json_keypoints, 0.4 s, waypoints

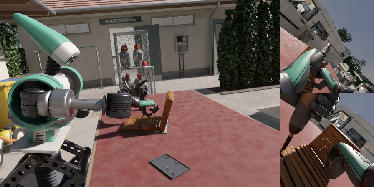R 558 143 90, 40 6 -91, 89 20 41, 1, tips 18 35 106, 19 58 108, 7 44 74, -10 40 66, -21 39 60. L 510 212 231, -1 -100 7, -99 0 -15, 0, tips 66 -95 79, 21 -44 78, 5 -42 77, -11 -35 73, -28 -43 75. Base. Camera 361 -936 481, 11 97 -22, 99 -14 -9
{"right": {"points": [510.1, 135.7, 199.1, 549.3, 140.7, 85.4, 567.6, 144.9, 93.7], "thumb": [17.5, 35.5, 106.5], "index": [18.6, 58.3, 107.7], "middle": [6.5, 43.8, 74.3], "ring": [-10.1, 40.1, 66.1], "little": [-21.0, 39.4, 59.7]}, "left": {"points": [511.8, 332.2, 223.4, 500.6, 212.5, 229.9, 520.4, 212.4, 232.9], "thumb": [65.8, -95.4, 79.5], "index": [21.5, -44.2, 77.6], "middle": [4.6, -42.2, 77.0], "ring": [-11.1, -35.3, 73.0], "little": [-28.5, -42.5, 74.8]}, "base": [0.0, 0.0, 0.000]}

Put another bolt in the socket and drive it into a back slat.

{"right": {"points": [509.6, 135.5, 199.5, 548.8, 140.5, 85.7, 567.3, 144.7, 94.2], "thumb": [17.6, 35.4, 106.5], "index": [18.7, 57.8, 107.6], "middle": [5.7, 43.8, 74.6], "ring": [-10.1, 40.2, 66.0], "little": [-21.1, 39.3, 59.3]}, "left": {"points": [512.0, 332.2, 222.7, 500.7, 212.5, 228.4, 520.7, 212.4, 231.5], "thumb": [64.9, -95.8, 79.3], "index": [21.5, -44.5, 75.2], "middle": [4.7, -42.5, 73.3], "ring": [-11.2, -36.1, 68.8], "little": [-28.6, -42.4, 73.6]}, "base": [-0.1, -0.1, 0.000]}
